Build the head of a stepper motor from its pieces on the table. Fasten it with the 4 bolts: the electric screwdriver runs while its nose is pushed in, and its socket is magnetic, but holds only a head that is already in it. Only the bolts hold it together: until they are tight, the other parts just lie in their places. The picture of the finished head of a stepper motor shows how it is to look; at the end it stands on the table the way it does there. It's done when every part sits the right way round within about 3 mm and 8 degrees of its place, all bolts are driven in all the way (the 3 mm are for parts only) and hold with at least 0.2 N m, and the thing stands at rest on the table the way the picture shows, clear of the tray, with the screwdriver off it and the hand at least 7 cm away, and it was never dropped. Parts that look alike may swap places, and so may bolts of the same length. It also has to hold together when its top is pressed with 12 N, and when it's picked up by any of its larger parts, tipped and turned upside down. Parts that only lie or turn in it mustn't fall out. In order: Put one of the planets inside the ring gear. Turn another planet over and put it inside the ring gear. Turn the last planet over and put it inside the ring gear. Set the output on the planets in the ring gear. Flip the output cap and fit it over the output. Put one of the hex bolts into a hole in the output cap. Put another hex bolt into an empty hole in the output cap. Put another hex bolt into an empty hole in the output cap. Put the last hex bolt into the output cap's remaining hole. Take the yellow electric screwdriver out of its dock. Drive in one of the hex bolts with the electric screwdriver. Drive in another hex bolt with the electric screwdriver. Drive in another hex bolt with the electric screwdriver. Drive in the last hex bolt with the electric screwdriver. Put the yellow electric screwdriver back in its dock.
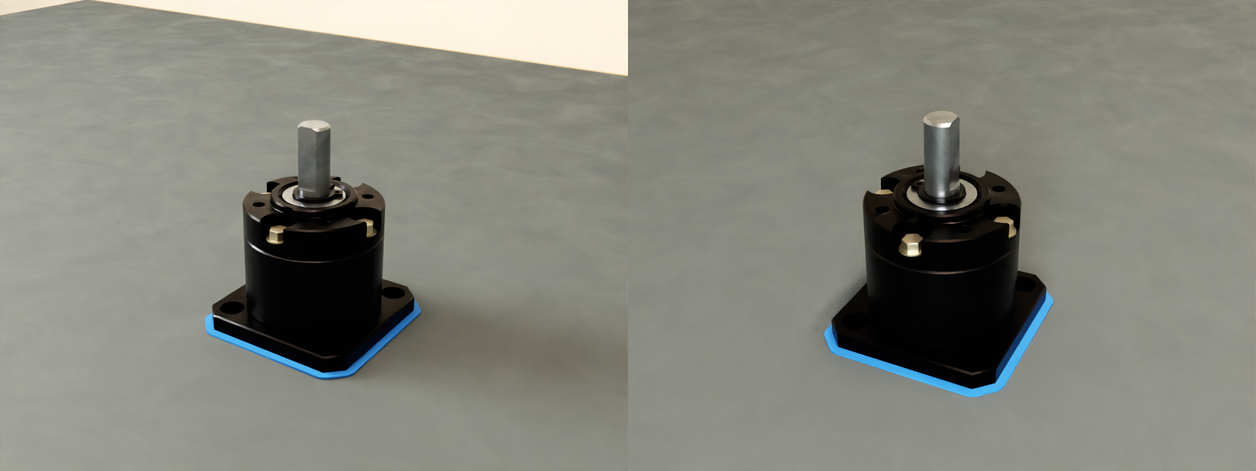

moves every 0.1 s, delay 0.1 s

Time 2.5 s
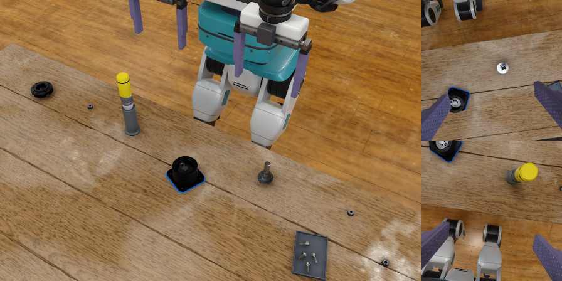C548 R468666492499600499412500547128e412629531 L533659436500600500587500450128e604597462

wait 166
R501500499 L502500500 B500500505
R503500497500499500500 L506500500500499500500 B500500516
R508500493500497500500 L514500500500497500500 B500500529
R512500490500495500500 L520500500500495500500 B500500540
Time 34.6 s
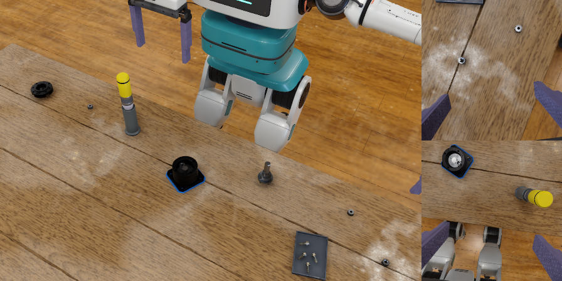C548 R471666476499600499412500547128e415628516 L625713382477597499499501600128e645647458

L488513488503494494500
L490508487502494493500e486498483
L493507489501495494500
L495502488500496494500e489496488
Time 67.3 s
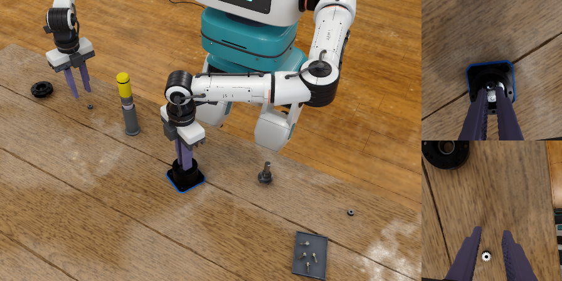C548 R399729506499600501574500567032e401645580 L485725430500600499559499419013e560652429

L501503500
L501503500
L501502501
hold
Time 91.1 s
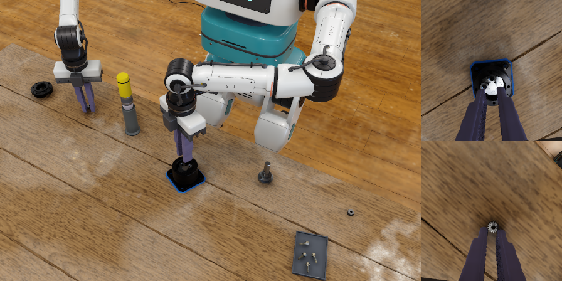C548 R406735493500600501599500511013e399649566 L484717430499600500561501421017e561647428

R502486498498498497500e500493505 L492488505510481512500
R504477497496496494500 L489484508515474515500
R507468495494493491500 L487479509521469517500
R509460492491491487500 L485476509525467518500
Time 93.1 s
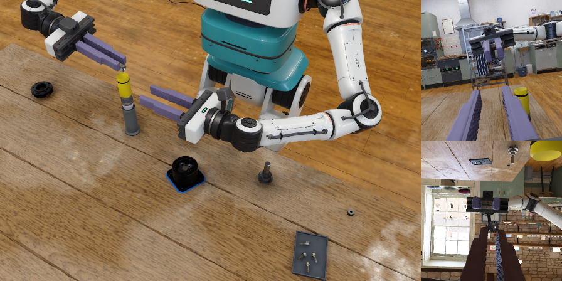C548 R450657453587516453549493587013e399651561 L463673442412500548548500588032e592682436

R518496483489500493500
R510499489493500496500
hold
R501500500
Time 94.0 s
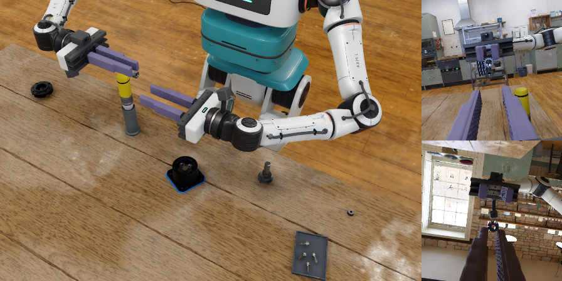C548 R457656447588501452548502588013e400658554 L463673442412500548548501588032e592682437

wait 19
L499499500
L499497501
L499493502501500499500
L498490503
L497488503501500499500
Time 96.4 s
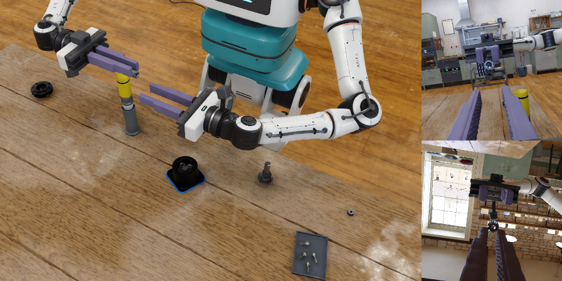C548 R457656447588501452548502588013e400658554 L462671443412500548548500588032e592681436

L497487503
L497488503501500500500
L497492502501500500500
L498496501
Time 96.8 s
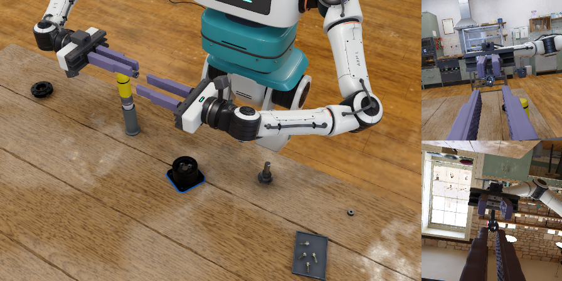C548 R457656447588501452548502588013e400658554 L461666444412500548548498588032e591679435

hold
hold
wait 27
L499500500500500500493
L498499501
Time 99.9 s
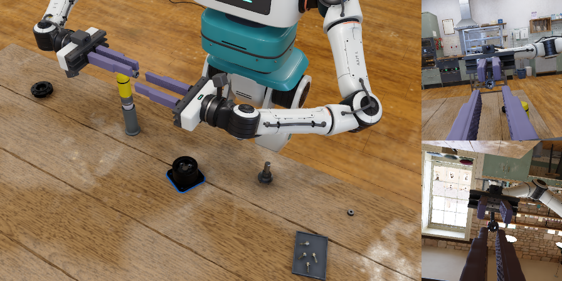C548 R457656447588501452548502588013e400658554 L460665444413500548548498587032e590678434

L497499503
L495500504501500500504
L494500504
L495500503500500499497
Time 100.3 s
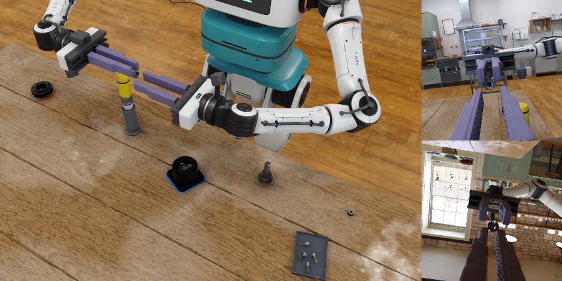C548 R457656447588501452548502588013e400658554 L459665445413500548548497587025e589678434

L497499501
L498500501500500500500
L499501500
hold
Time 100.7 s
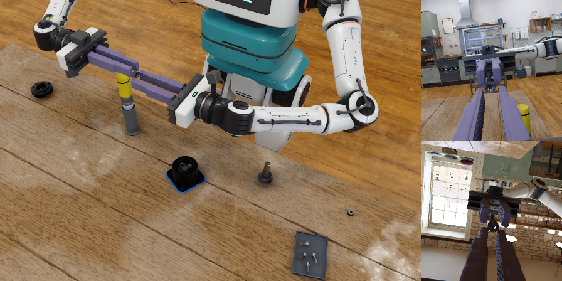C548 R457656447588501452548502588013e400658554 L457665446413501549548497587022e588678434

hold
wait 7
L501501501
hold
hold
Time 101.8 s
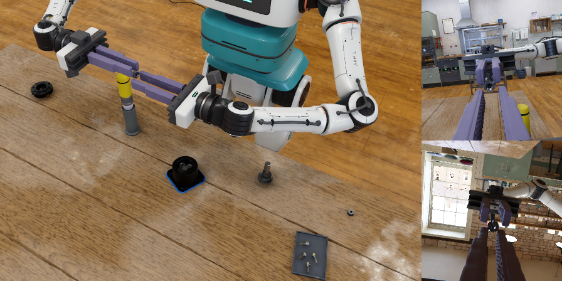C548 R457656447588501452548502588013e400658554 L457665446413500549548497587022e588678434

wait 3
L500500500500500500497
L500500500500500500508
hold
hold
L500500500500500500497
hold
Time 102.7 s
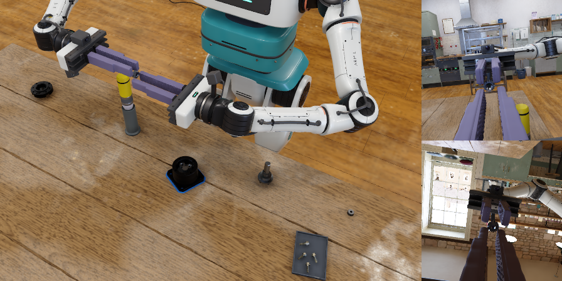C548 R457656447588501452548502588013e400658554 L458665446413500548548497587020e588678434

hold
L500500500500500500497
hold
L500500501500501500497
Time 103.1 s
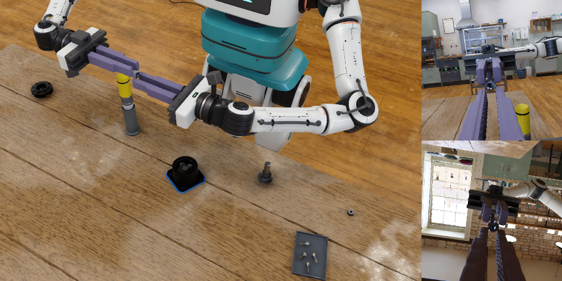C548 R457656447588501452548501588013e400658554 L457665446412500548548497588014e588678434

hold
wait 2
L500500501500500500500
hold
hold
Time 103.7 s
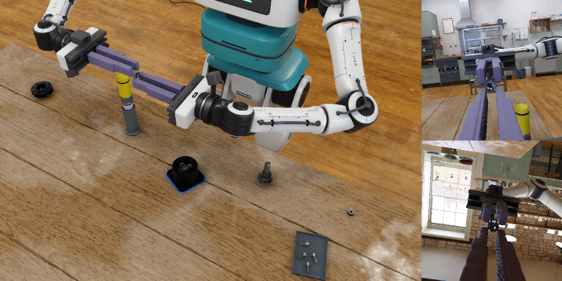C548 R457656447588501452548501588013e400658554 L457665446413500549549497587013e588678434

hold
hold
R500500499500500500514
R500500499500500500513
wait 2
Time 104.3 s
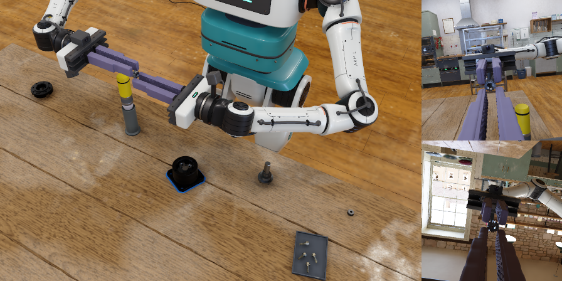C548 R457656447588501453547501588013e400658553 L457665446412500548548497588013e588678434

hold
hold
hold
R499500502
R496501503
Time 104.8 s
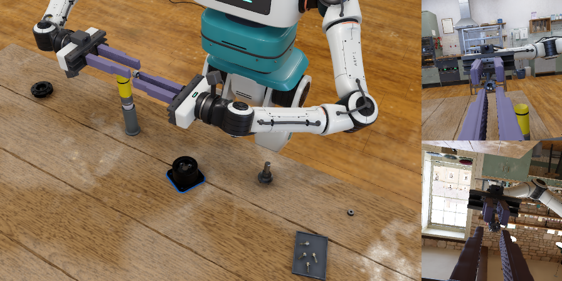C548 R457656447588501452548501588026e400658553 L457665446413500549549497587013e588678434

R491501505
R486501507
R484500508
R483500509
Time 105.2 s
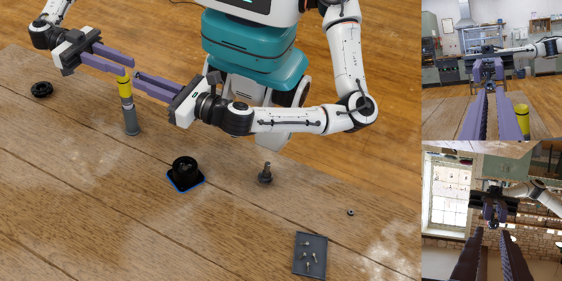C548 R452656449588501452548501588026e400658555 L457665446413500549549497587013e588678434

R487500507
R492501505
R496501503
hold
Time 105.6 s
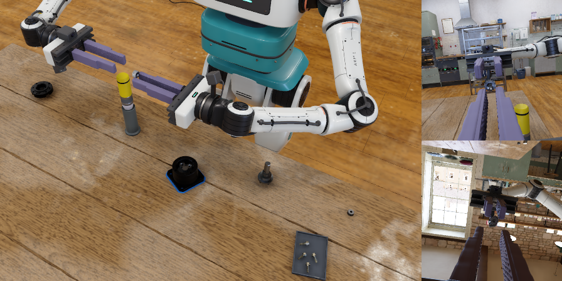C548 R447656452588501452548501588026e400658558 L457665446413500549549497587013e588678434

hold
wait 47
L500500499499500500495
L501503498494500501500
L502507498487501502500
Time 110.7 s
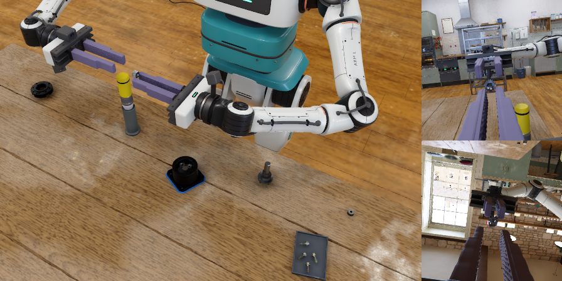C548 R447656452588501452548501588026e400658558 L457665446413501549549498587013e588678434

L504513497478502503500
L506517496469504503500e502487495
L507522495461506504500
R500500500 L508525494457509505500
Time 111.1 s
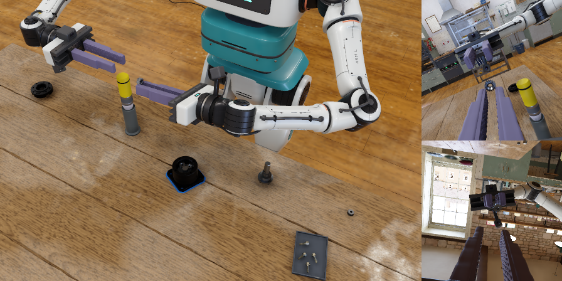C548 R447656452588501452548501588026e400658558 L459671444414516549552533579013e588675433

L509526495456512505500
L510525495456514504500e500484493
L510525495456518504500
L510525493458521503500
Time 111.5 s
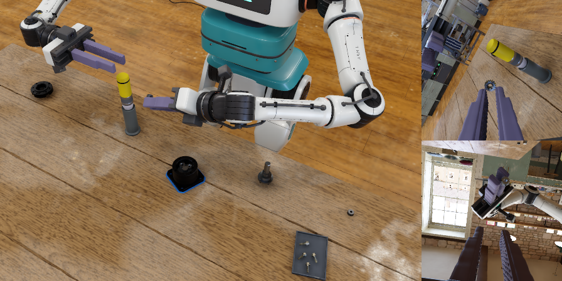C548 R447656452588501452548501588026e400658558 L464682442422543545558576529013e588670431

L510525492460523502500
L510525493461525502500
L511525493462528501500e490486496
L512525492464530500500
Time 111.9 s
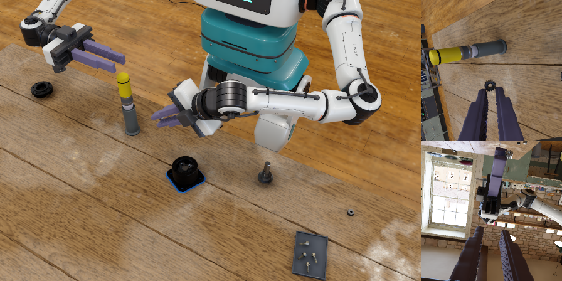C548 R447656452588501452548501588026e400658558 L468694440436567538553574460013e585665429

L512524493466532498500
L512524493468534497500
L513523493471536496500
L513523493473538495500
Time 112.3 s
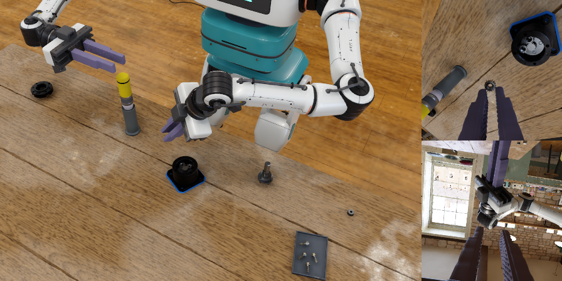C548 R447656452588501452548501588026e400657558 L474704437455585527520539410013e579660427

L512522493475540494500e480488500
L511521493477540492500
L512521493480541491500
L513521493483541490500
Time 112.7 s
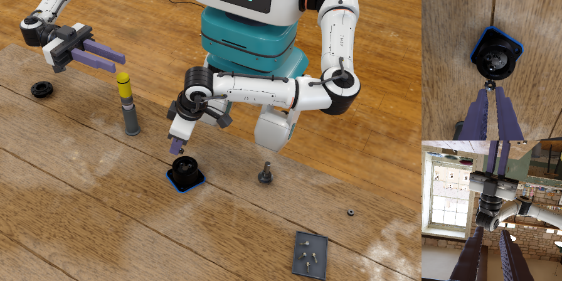C548 R447656452588501452548501588026e400657558 L480714434478596514464506407013e571656427

L512517493486537490500
L510514494489531491500
L506510496493522493500
L503506497496514495500
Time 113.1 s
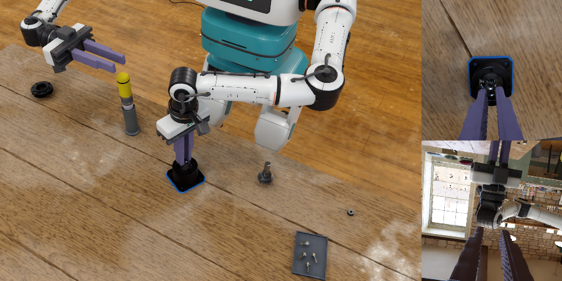C548 R447656452588501452548501588026e400657558 L485722431497600503423499437013e563654429

L502503498e496495500
hold
L500500500500500500500
hold
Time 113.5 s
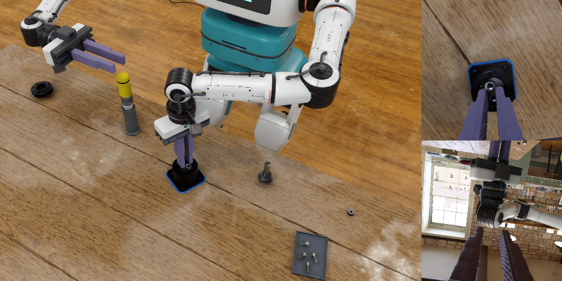C548 R447656452588501452548501588026e400658558 L486723430500600500418500443013e560653429

hold
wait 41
L499502501
L498504501
L499505501
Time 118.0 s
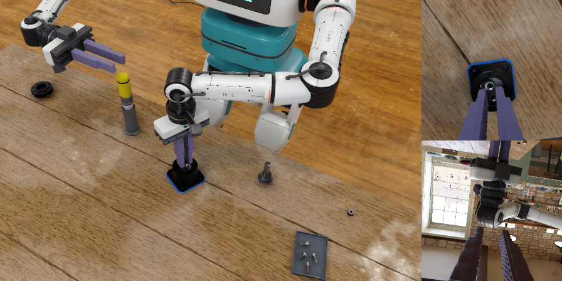C548 R447656452588501452548501588026e400657558 L485723430500600500417500444013e560653429

L500505500
L500504498
L501503497
L501503498
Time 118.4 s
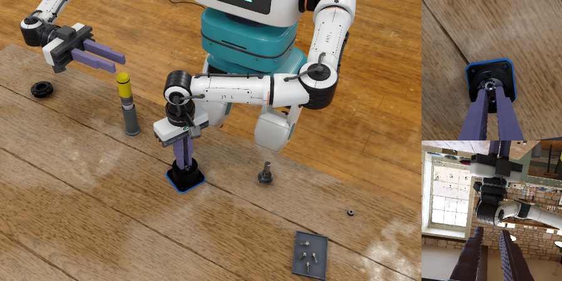C548 R447656452588501452548501588026e400657558 L485725430500600500417500444013e560654429

L502504499
L501504499
L500503499
L501502499
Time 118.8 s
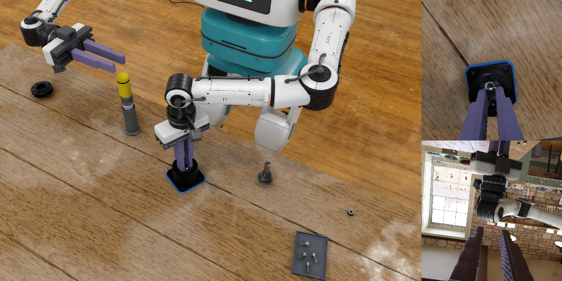C548 R447656452588501452548501588026e400657558 L485727430500600501417500444013e560655429

hold
hold
L500501499
hold
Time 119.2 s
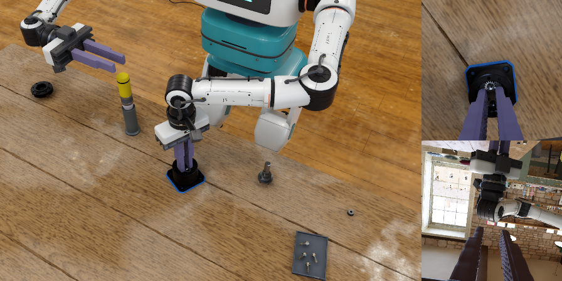C548 R447656452588501452548501588026e400657558 L485727430500600500417500444013e560655429

L500501499
L500501499
hold
L501501500
hold
L501501500
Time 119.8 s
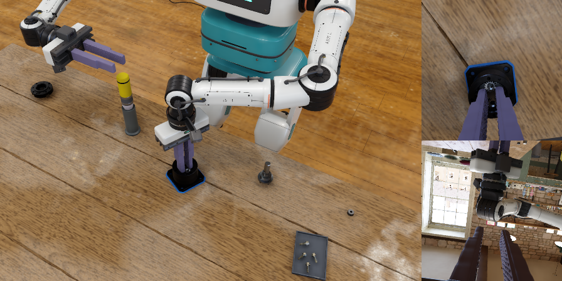C548 R447656452588501452548501588026e400657558 L485728430500600500417500444013e560655429

L500501500
L500501499
L499501499
hold
hold
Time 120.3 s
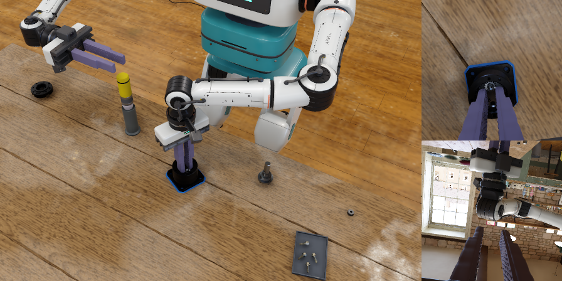C548 R447656452588501452548501588026e400657558 L485728430500600500418501443013e560655429

L500500500
hold
hold
L500500500500500500515
L500500500500500500504
L500500501
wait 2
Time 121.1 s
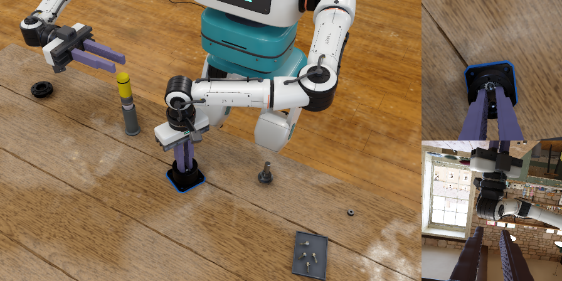C548 R447656452588501452548501588026e400657558 L485728430500600500418500443019e560655429

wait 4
L500499500
L500497500
L499494500
L499492500
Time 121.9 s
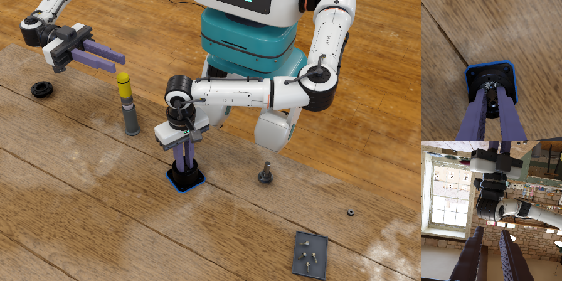C548 R447656452588501452548501588026e400657558 L485727430500600500417500444017e560655429

L500489499
L500485499
L500484499
L499485500
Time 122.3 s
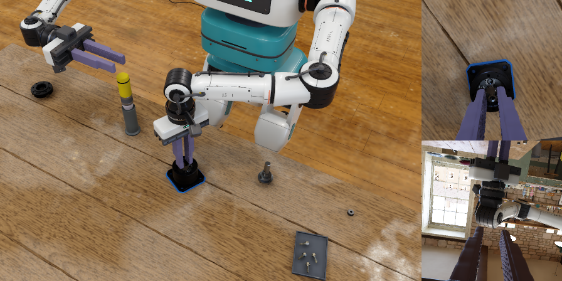C548 R447656452588501452548501588026e400657558 L485722430500600500417500444017e560653429

L499488500
L499492501
hold
hold
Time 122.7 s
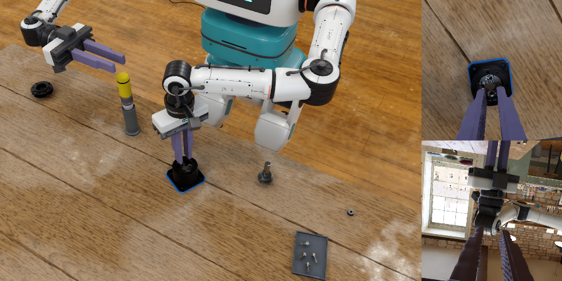C548 R447656452588501452548501588026e400657558 L485717430500600500417500444017e560651429

L500500500
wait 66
L500500500500499500515
L505499499500496500500
L511499498500491500500
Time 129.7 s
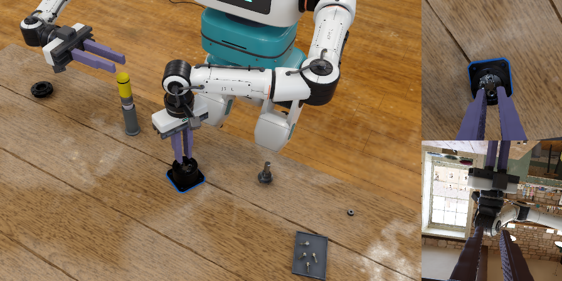C548 R447656452588501452548501588026e400657558 L485717430500600500418500442017e559650429

L521498495500481500500
L531497491500472500500
L541497489500464500500e541498493
L547497488501457500500
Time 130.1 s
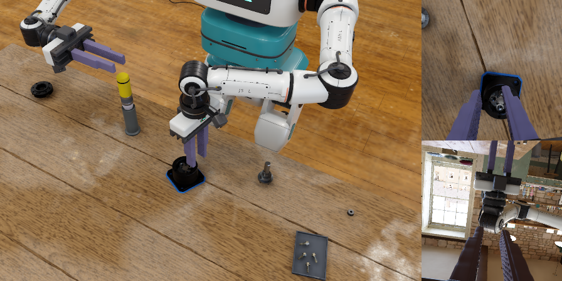C548 R447656452588501452548501588026e400657558 L496716427500600500442500419032e568651427

L550497488501453500500
L550499488501453500500
L550499486500453499500e548497504
Re500499500 L551500485501453499500
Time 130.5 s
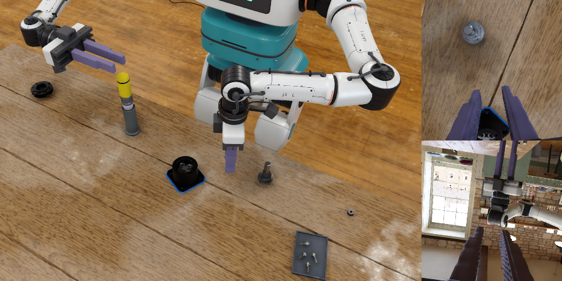C548 R447656452588501452548501588026e400657558 L517715422499600500508500400032e590651426

L551500486501453499500
L551501488501453499500
L551504489501453499500
L551504487500453500500
